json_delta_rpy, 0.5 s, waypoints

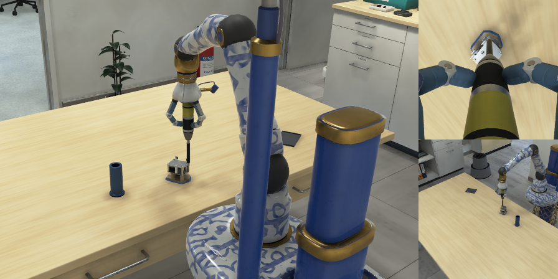R 508 -86 190, -2 -1 -100, -64 77 0, 29, tips 0 -22 132, 23 11 132, -16 11 131. Base. Camera -744 821 884, 70 -56 -43, -61 -79 3

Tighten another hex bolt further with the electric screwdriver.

{"arm": {"position": {"x": 18.4, "y": 19.0, "z": -2.6}, "rotation": {"roll": -8.6, "pitch": 8.2, "yaw": -0.5}, "grip": 0.10, "thumb": {"thumb_x": 0.0, "thumb_y": 14.5, "thumb_z": -9.3}, "index": {"index_x": -22.1, "index_y": -11.0, "index_z": -15.1}, "middle": {"middle_x": 18.9, "middle_y": -11.2, "middle_z": -16.0}}, "base": {"forward": 0.0, "left": 0.1, "turn_left": 0.0}}
